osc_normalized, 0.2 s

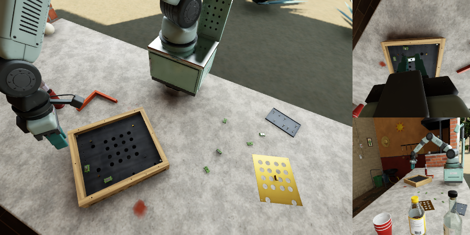R 565 -136 194, 17 4 -98, -52 -85 -13, 22. Camera 604 231 644, -51 -19 -84, -44 89 6

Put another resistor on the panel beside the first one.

[-0.002, 0.067, -0.275, -0.026, 0.157, -0.084, 0.65]
